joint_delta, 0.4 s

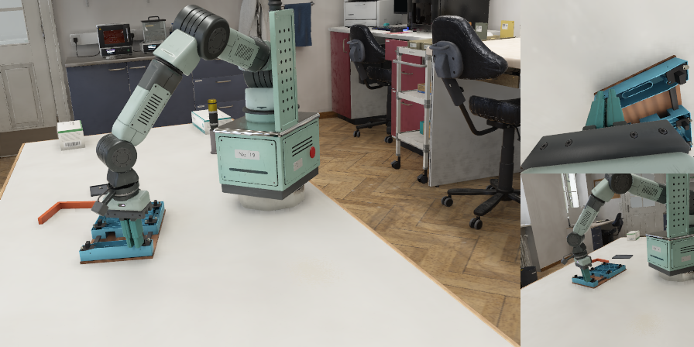R joints -96 64 -25 86 29 43 136, 103 480 811, 4 -13 -99, 97 25 0, 8. Camera -783 1411 1347, 48 -83 -30, -87 -48 -6

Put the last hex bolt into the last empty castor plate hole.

R525464506528483489438512
